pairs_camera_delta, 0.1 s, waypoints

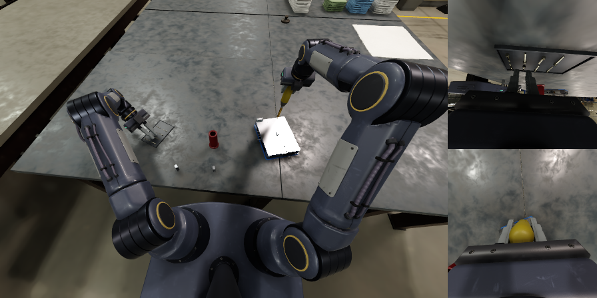R 278 -254 712, 4 15 99, 99 9 -5, 34. L -345 -68 810, 61 67 42, 51 -74 44, 13. Base. Camera 692, 0 -51 -86

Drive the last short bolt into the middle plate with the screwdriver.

R: position x=+0 y=+8 z=+9 rotation rx=+0.3 ry=-0.1 rz=+0.0 grip=-34 | L: position x=+0 y=+0 z=+0 rotation rx=+0.3 ry=+0.0 rz=+0.4 | base forward=+0 left=-1 turn_left=+0.0
